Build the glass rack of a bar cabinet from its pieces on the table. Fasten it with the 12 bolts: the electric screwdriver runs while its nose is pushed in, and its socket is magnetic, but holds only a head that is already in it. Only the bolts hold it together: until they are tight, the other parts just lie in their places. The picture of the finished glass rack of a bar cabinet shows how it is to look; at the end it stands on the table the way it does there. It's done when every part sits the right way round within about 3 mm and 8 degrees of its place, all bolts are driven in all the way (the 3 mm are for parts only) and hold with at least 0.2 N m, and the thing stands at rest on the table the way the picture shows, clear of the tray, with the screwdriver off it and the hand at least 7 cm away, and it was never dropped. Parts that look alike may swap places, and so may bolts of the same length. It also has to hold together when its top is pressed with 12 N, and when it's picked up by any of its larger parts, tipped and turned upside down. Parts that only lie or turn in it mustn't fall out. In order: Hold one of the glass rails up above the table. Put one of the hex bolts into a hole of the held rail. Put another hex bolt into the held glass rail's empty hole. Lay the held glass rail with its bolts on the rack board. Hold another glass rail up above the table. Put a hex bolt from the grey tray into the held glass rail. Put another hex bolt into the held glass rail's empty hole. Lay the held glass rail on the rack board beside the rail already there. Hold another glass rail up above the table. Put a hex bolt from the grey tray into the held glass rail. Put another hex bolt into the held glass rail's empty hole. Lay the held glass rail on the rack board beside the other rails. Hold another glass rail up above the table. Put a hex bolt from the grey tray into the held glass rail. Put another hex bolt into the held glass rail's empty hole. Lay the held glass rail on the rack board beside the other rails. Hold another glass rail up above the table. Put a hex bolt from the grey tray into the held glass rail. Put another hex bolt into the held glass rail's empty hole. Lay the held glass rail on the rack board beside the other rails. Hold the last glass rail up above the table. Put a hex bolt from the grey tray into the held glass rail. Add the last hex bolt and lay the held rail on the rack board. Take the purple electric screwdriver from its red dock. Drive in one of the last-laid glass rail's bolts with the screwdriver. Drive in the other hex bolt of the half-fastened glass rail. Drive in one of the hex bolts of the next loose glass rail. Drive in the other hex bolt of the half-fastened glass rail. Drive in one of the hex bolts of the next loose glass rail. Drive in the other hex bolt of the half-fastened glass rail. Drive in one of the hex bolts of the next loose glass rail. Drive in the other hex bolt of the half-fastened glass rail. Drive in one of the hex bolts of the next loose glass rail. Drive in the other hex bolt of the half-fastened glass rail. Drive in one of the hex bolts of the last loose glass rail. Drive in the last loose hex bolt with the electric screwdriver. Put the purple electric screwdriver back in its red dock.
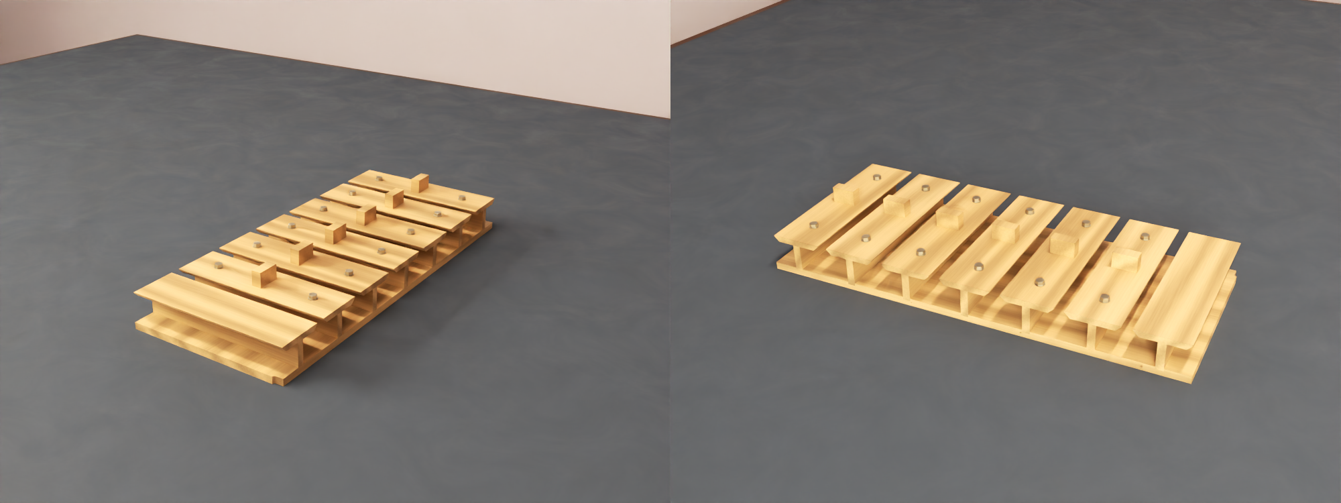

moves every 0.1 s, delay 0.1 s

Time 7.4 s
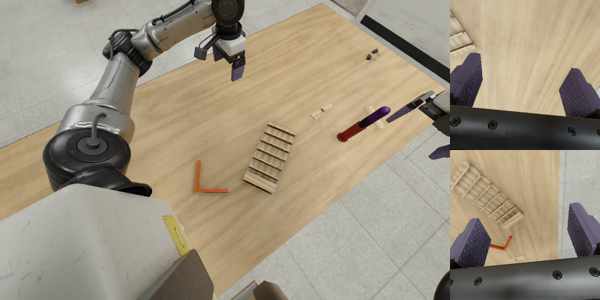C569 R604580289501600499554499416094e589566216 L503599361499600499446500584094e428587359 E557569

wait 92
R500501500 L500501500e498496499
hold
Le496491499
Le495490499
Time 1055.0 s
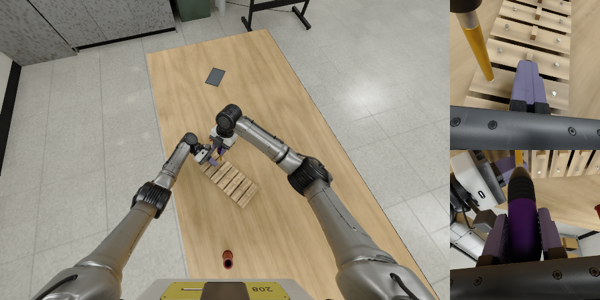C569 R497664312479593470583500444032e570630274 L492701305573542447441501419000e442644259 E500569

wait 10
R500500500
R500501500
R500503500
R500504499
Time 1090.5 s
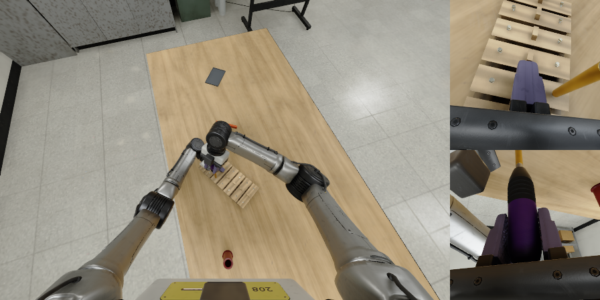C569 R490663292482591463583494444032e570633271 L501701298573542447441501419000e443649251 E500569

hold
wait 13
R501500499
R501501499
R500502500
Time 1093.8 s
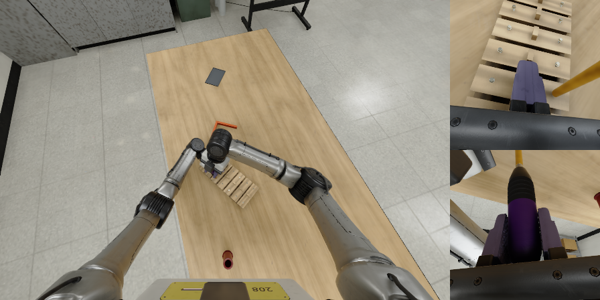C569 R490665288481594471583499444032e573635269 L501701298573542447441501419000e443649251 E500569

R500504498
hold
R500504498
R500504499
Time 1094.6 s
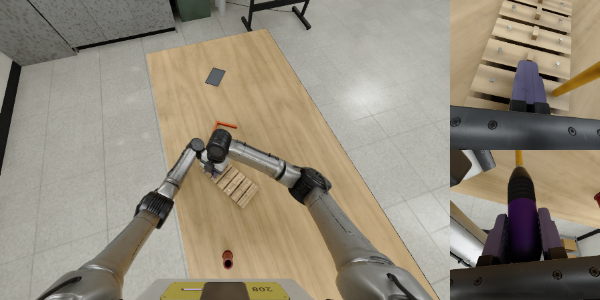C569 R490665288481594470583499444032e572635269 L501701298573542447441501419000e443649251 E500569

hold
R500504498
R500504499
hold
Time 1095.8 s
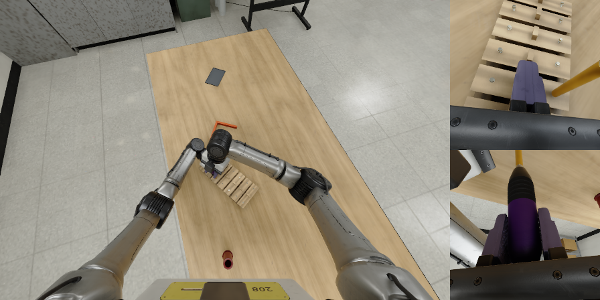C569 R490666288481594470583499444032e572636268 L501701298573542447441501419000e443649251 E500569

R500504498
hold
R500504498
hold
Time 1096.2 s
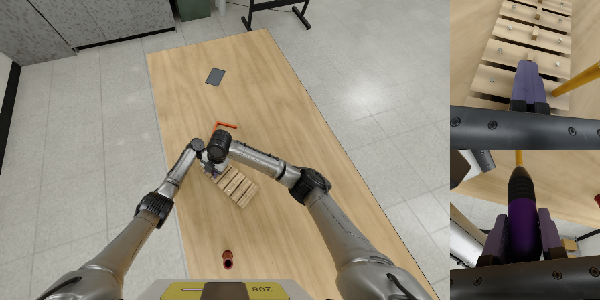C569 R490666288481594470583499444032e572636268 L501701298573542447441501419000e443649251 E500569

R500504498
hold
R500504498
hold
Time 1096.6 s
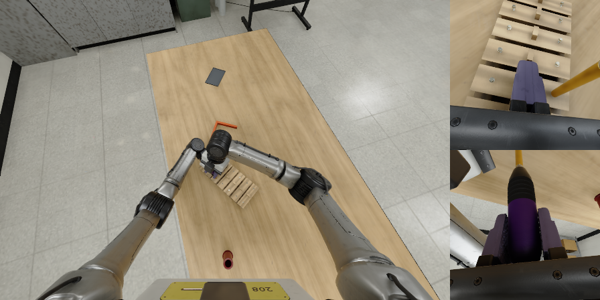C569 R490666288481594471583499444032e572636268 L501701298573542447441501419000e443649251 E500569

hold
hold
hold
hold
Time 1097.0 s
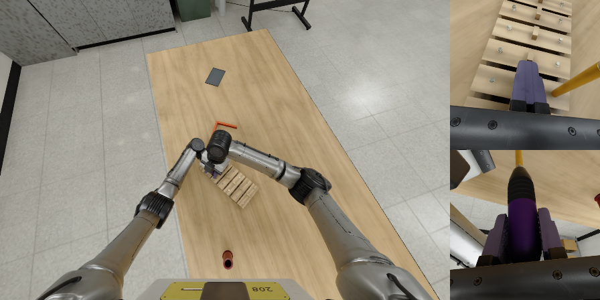C569 R490666288481594471583499444032e572636268 L501701298573542447441501419000e443649251 E500569

hold
hold
hold
hold
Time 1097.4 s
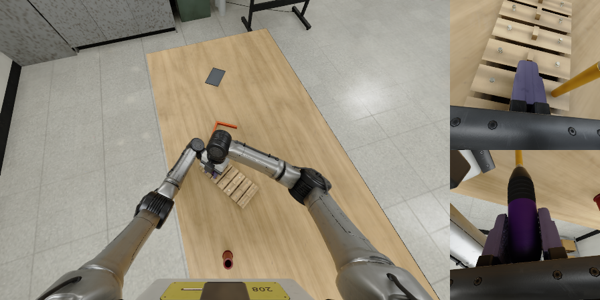C569 R490666288481594470583499444032e572636268 L501701298573542447441501419000e443649251 E500569

hold
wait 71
R500502498
R500500499
R501497498
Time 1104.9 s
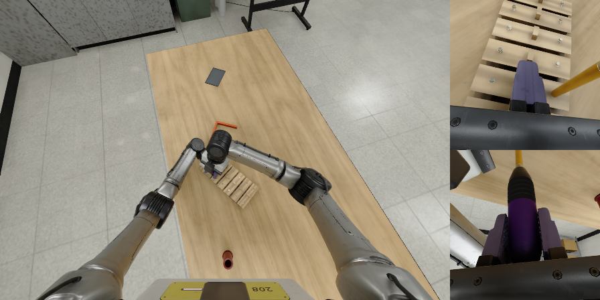C569 R490666288481594471583499444032e572636268 L501701298573542447441501419000e443649251 E500569

R502494497
R504490494 L500503497
R508488492 L500501497
R512492489 L502499496
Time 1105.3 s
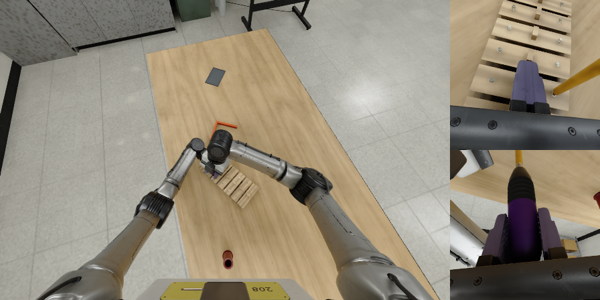C569 R491663286481594470583499444032e574636268 L501701298573542447441500419000e443650251 E500569

R517495485 L505496495
R517497484 L510496492
R516498487 L513498487
R511499490 L514500485
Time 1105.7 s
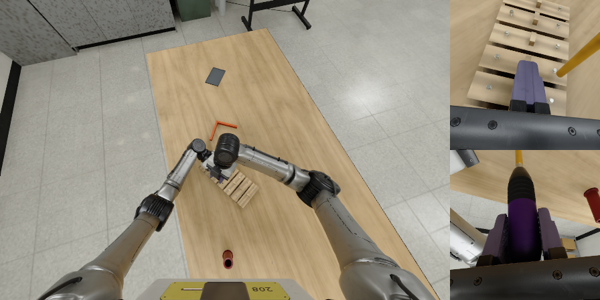C569 R498661281481594470583499444032e581637265 L504700295573543447441500419000e444652247 E500569

R508499493e511498499 L513501487
R504499497 L510502491
R502499500 L506502496
R500499500 L502503499
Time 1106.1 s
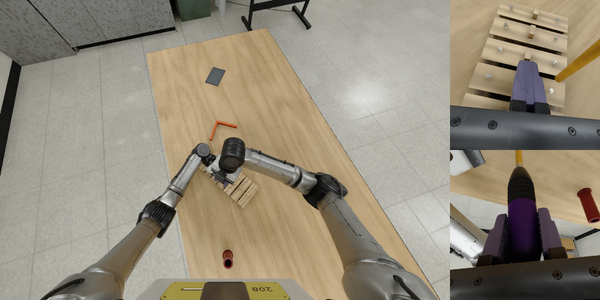C569 R501661278481594470583499444032e584636265 L509700290573543447441500419000e445653244 E500569

L500505500
hold
L500503500
hold
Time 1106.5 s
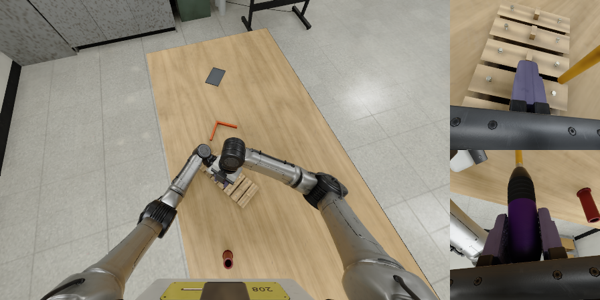C569 R501661278481594470583499444032e584636265 L509701290573542446441500419000e446653244 E500569

hold
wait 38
R498501502
R496502505
R495503506
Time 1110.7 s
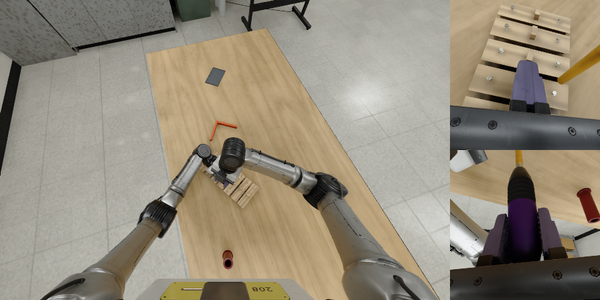C569 R500661279481594470583499444032e583636265 L509701290573542446441500419000e446653244 E500569

R496503505
R497503503
R498502502
hold
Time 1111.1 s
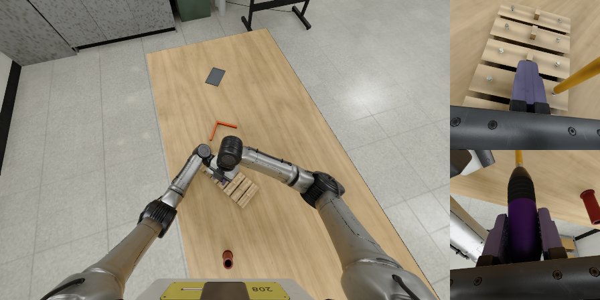C569 R499663281481594470583499444032e582636265 L509701290573542446441500419000e446653244 E500569

R500500500
hold
hold
Re499503497
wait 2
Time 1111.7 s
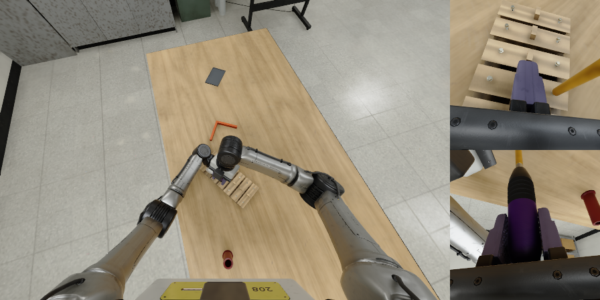C569 R499663281481594470583499444032e582637265 L509701290573542446441500419000e446653244 E500569

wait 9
R500500500
R500501500
R500502500
R500502500
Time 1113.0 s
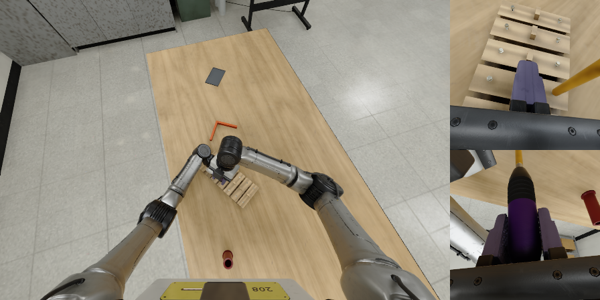C569 R499663281481594470583499444032e581637264 L509701290573542446441500419000e446653244 E500569

R500503500
R500503499
R500505499
R501505499
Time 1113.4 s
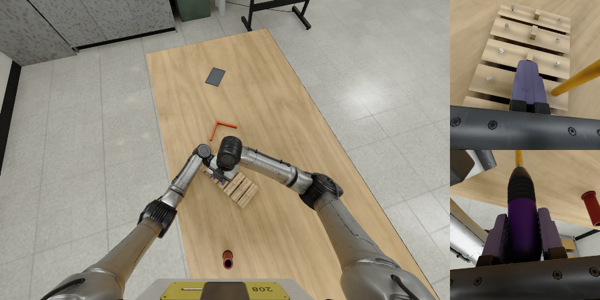C569 R499664281481594470583499444032e581637264 L509701290573542446441500419000e446653244 E500569

R501505500
hold
hold
R501503499
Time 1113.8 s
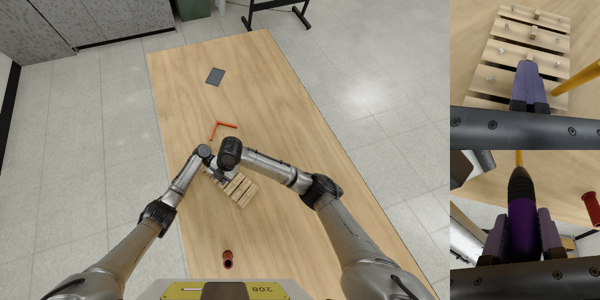C569 R499665281481593470583499444032e582638264 L509701290573542446441500419000e446653244 E500569

R500503498
hold
hold
R500503499
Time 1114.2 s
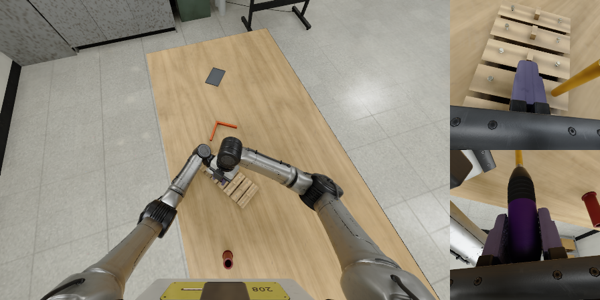C569 R499665281481594470583499444032e582638264 L509701290573542446441500419000e446653244 E500569

hold
hold
hold
hold
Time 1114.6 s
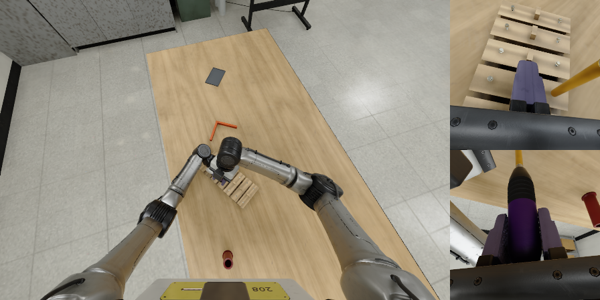C569 R499665281481594470583499444032e581638264 L509701290573542446441500419000e446653244 E500569

R500503499
hold
R500504499
hold
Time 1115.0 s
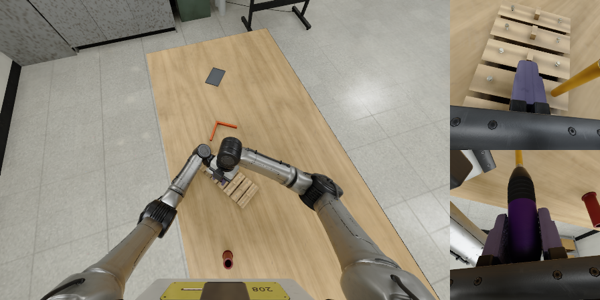C569 R499665281481594470583499444032e581638264 L509701290573542446441500419000e446653244 E500569

hold
R500504498
hold
R500504499
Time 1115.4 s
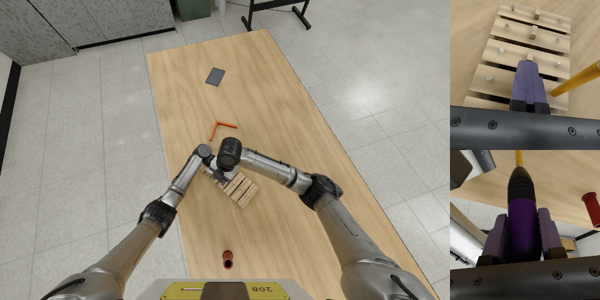C569 R499665281481594470583499444032e581638264 L509701290573542446441500419000e446653244 E500569

hold
hold
hold
R501504498
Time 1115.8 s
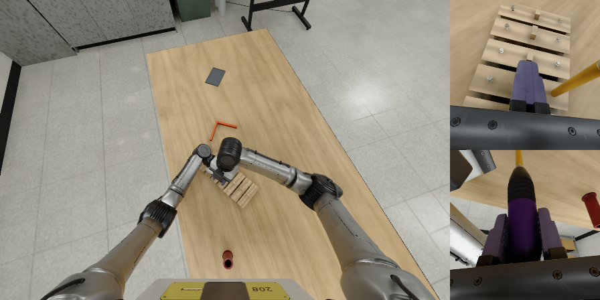C569 R499666281481594470583499444032e581638264 L509701290573542446441500419000e446653244 E500569

hold
R500504498
hold
R500504499
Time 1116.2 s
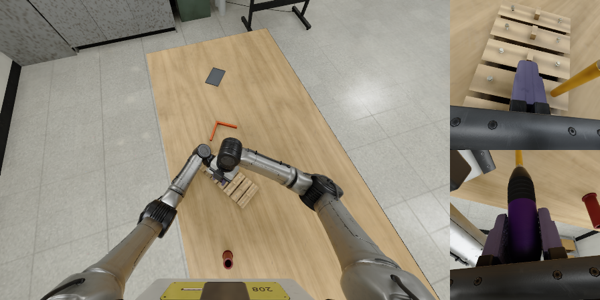C569 R499666281481594470583499444032e581638264 L509701290573542446441500419000e446653244 E500569

hold
hold
hold
hold
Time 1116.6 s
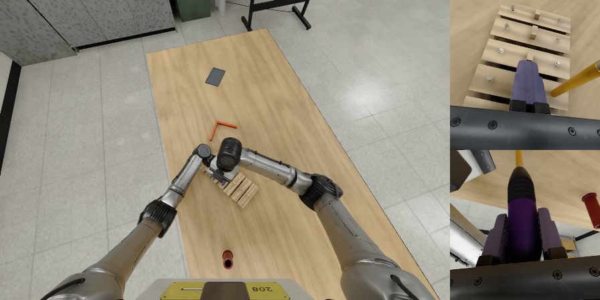C569 R499666281481594470583499444032e581638264 L509701290573542446441500419000e446653244 E500569

hold
hold
hold
hold
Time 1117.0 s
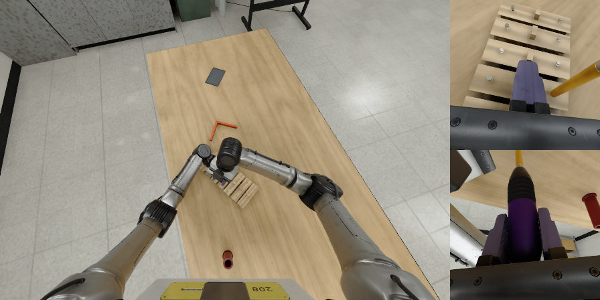C569 R499666281481594470583499444032e581638264 L509701290573542447441500419000e446653244 E500569

hold
hold
hold
hold
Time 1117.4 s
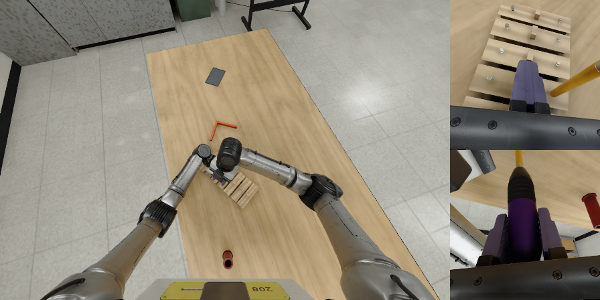C569 R499666281481594470583499444032e581638264 L509701290573542446441500419000e446653244 E500569

hold
hold
hold
hold
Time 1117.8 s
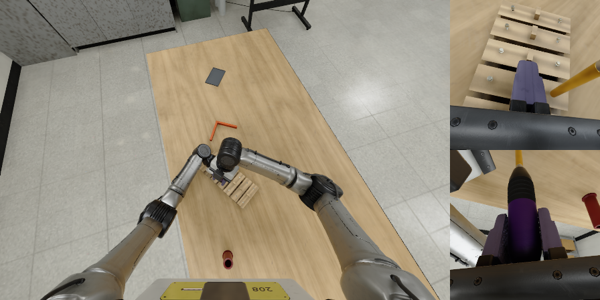C569 R499666281481594470583499444032e581638264 L509701290573542446441500419000e446653244 E500569

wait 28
R500502499
R501499499
R502496498
R505494498
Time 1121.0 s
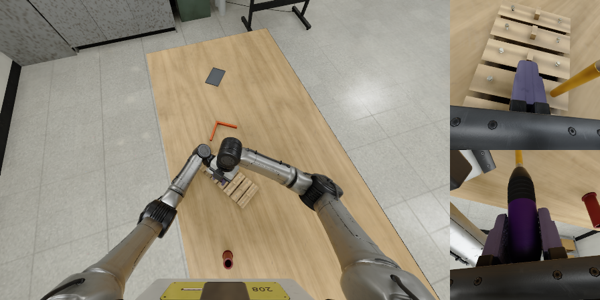C569 R499665280481594471583500444032e582638264 L509701290573542447441500419000e446653244 E500569

R511489499
R517487501498500499500
R523490505498500501500
R529493509
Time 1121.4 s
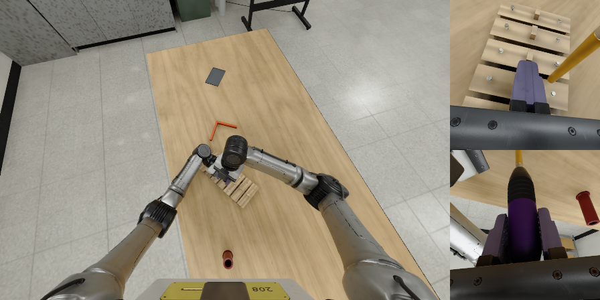C569 R505661281480593469583499444032e587636263 L509701290573542446441500419000e446653244 E500569

R530497516498500501500
R526499522498500501500
R518501525498500501500
R511500525499500501500
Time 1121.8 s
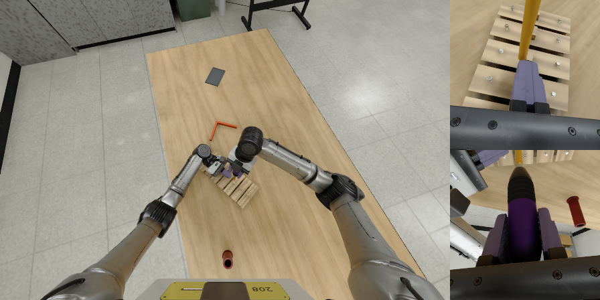C569 R516661289479592466583499444032e595633263 L509701290573542446441500419000e445653244 E500569

R504500521
R500499515
R498499508
hold
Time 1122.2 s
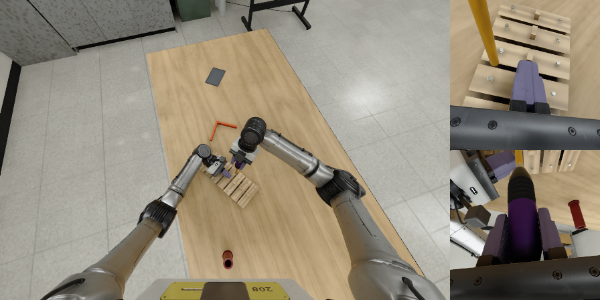C569 R517660296478592466583499444032e594631266 L509701290573542446441500419000e446653244 E500569

hold
R500500499
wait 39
R498501503
R495502506
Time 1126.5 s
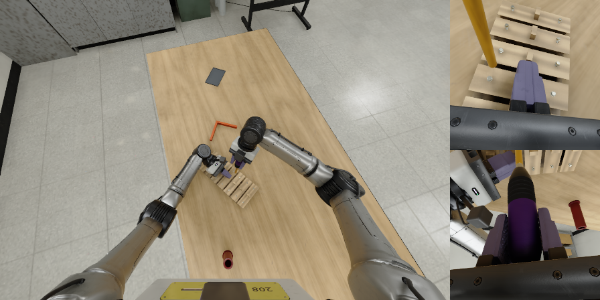C569 R517661296478592466583499444032e593631266 L509701290573542446441500419000e446653244 E500569

R494503506
R496503505
R498503503
R499503502
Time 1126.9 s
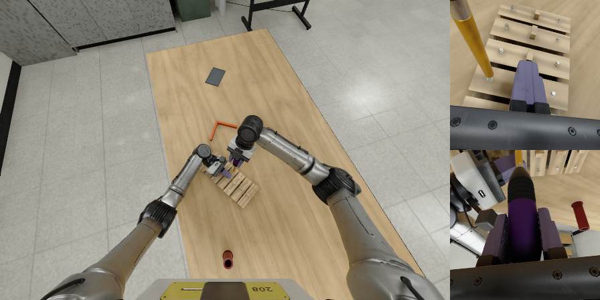C569 R515662299478592466583499444032e591631267 L509701290573542446441500419000e446653244 E500569

hold
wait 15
R500500499
R500501499
R500502500
